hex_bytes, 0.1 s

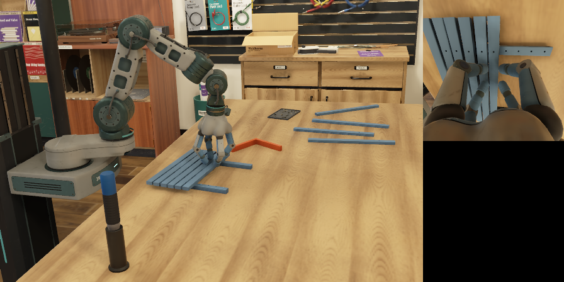R -24 597 1568, -8 99 7, 33 9 -94, 38, tips 0 -28 158, 28 0 157, 0 28 157, -28 0 157. Base. Camera 1400, -2 32 95, 100 5 0

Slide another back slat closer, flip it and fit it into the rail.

800800800800800800BA5800800800800800800800800800800800800800800800
